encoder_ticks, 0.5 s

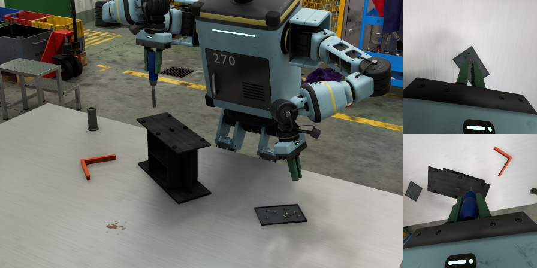R joints 118 35 -78 108 97 -102 74, 443 -141 403, 14 0 -99, 0 -100 0, 29. L joints 97 62 -99 109 68 -87 133, 438 387 147, 3 29 -96, 99 -13 -1, 9. Torso joints 480. Base. Camera 1841 858 966, -78 -45 -42, -50 86 1
3386,2450,1163,3282,3156,882,2893,29,3154,2749,923,3287,2824,1058,3565,9,480,0,0,2048

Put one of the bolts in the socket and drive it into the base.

3386,2450,1164,3282,3158,882,2893,0,3036,2601,919,3106,2857,1007,3996,10,480,0,0,2048
